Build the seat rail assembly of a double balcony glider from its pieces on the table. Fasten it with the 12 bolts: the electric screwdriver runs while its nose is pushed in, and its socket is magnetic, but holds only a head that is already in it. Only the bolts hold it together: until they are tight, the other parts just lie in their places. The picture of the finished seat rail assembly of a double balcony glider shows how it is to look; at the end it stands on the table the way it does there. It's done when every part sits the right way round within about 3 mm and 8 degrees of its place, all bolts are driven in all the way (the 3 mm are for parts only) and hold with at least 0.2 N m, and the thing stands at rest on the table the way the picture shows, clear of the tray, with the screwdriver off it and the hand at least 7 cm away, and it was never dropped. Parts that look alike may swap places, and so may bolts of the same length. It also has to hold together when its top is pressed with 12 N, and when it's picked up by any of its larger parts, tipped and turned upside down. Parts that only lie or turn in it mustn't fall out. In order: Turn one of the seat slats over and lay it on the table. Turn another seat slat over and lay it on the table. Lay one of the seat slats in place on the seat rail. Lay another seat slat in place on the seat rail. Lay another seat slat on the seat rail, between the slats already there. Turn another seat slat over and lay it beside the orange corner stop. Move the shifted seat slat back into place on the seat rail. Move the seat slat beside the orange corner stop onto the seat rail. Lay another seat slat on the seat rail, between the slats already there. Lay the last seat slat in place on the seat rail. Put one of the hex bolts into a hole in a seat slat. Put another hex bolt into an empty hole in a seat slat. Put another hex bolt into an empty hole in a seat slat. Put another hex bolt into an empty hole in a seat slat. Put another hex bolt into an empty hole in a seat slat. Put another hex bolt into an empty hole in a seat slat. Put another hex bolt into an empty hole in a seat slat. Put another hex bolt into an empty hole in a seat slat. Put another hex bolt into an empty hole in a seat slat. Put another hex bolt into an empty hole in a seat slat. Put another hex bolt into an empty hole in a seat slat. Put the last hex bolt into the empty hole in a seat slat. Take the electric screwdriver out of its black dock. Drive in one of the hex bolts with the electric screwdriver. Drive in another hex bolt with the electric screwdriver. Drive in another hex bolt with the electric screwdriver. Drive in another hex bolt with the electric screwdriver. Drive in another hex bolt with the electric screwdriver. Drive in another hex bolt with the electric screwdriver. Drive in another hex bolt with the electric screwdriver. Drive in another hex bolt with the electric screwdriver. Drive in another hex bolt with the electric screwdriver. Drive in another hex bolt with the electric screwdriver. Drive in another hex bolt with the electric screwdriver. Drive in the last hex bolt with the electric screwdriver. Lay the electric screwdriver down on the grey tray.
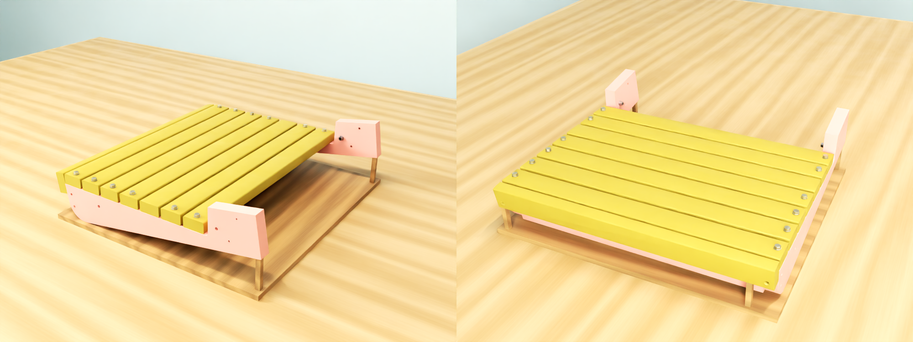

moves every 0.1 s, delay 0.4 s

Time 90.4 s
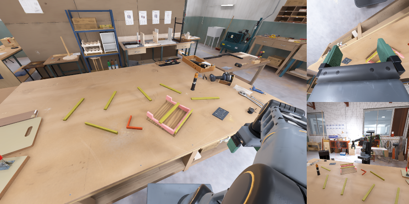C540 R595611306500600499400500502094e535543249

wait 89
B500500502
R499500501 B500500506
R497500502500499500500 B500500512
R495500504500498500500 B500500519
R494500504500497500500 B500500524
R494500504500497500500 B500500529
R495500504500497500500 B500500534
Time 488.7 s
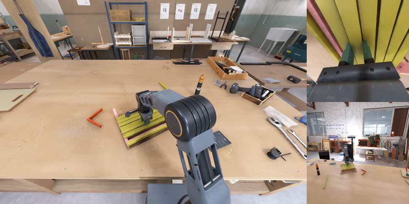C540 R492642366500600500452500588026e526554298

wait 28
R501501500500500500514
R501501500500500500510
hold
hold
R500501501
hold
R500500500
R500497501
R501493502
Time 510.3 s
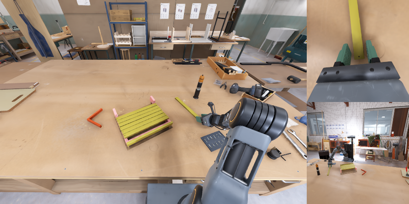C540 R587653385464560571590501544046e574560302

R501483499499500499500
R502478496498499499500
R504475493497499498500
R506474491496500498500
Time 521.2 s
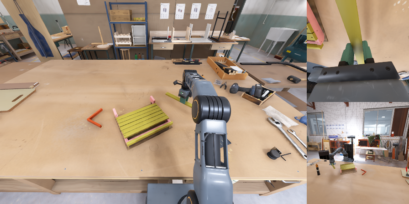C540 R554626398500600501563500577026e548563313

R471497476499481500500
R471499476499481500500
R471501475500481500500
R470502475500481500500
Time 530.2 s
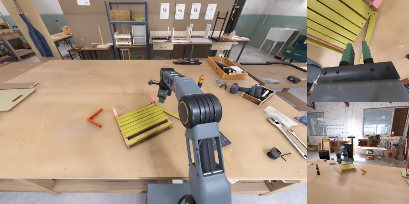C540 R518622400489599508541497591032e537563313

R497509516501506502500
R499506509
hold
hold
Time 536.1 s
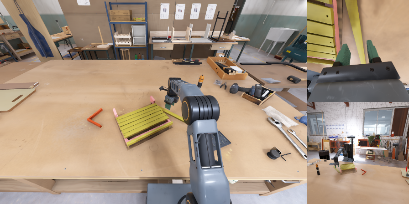C540 R537642399497600503561499579045e543566316

R502512498
R500507499
hold
hold
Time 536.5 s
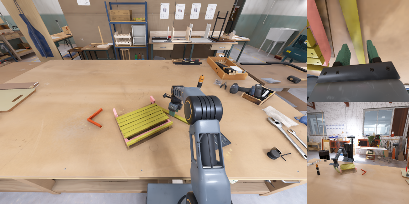C540 R542652394500600501561499579045e544567317

R500500500
hold
hold
hold
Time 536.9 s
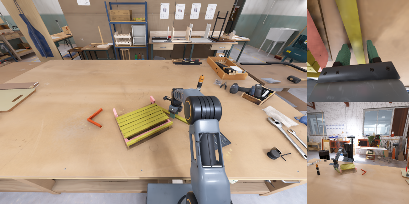C540 R543656394500600501561499579045e544568318

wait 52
R500500500499500500460
R500500500499500500460
R500500500500500500460
R500500500501500500460
hold
hold
hold
R500499500
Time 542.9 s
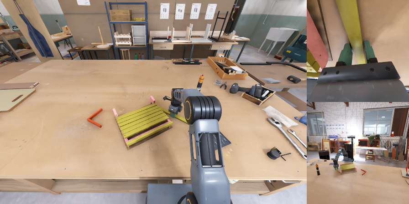C540 R543656394500600500561500579030e544568318

R501497500
R503493501
R504488502
R504482502
R505477502
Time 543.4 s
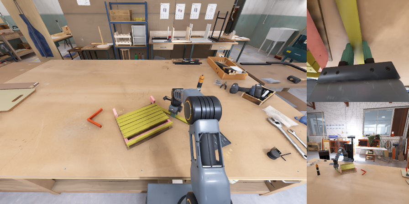C540 R543655394500600501561499579026e544568318

R507472502
R508469502499499500500
R509469500499497500500
R510472497500494500500
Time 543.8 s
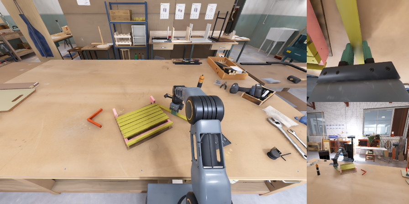C540 R544649394500600501561499579026e545567317

R509476493500491500500
R505480489500488500500
R497484485500484500500
R490487481500482500500
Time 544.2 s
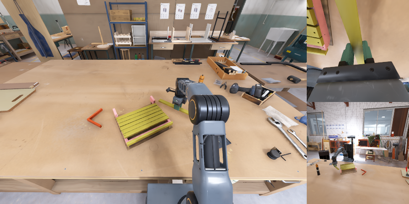C540 R548635394500600500557500582026e547563313

R482489479500482500500
R476492478500482500500
R472495477500482500500
R471497477499482500500
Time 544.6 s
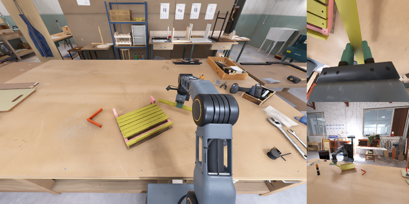C540 R548628389500600501540500592026e547559308

R469497478499483500500
R468498478500484500500
R469499478500484500500
R471500478500484500500
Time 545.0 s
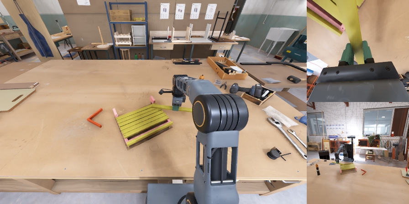C540 R536625378500600500510500599026e542551298

R470502479499485500500
R469503479499485500500
R469505479500485501500
R470506480500486501500
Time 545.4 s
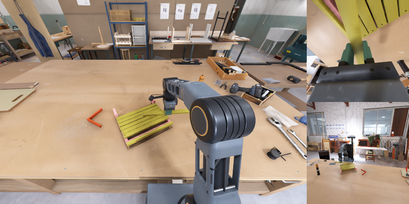C540 R524625370500600501488500599026e539549292

R471509480500488500500
R474512482500490500500
R480514486500492501500
R486516490499495500500
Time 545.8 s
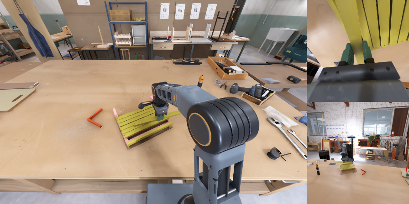C540 R509627360500600500464500593026e536547286

R491515494500497500500
R495513497
R498509498
R500505499
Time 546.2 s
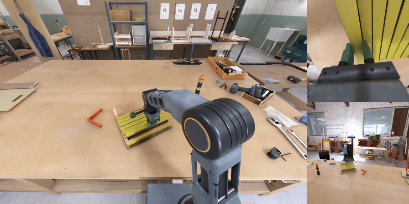C540 R501633354500600500453500588026e533546285

R501501500
hold
hold
R500500500
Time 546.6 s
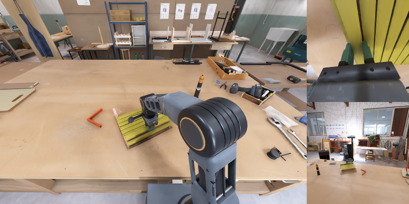C540 R499638353500600500451500587026e532547286

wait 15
R500501500
R500503500
R500504500
R500505500
R500505500
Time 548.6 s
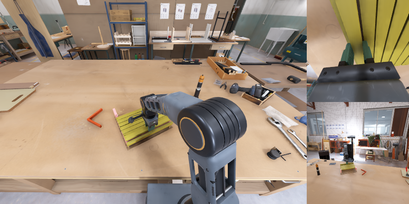C540 R499638353500600500452500587026e532547286

R500505500
R500504500
R500503500
R500502500
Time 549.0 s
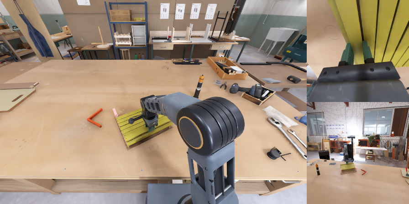C540 R499640353500600500452500587026e531548287

R500499500
hold
hold
R500500500
hold
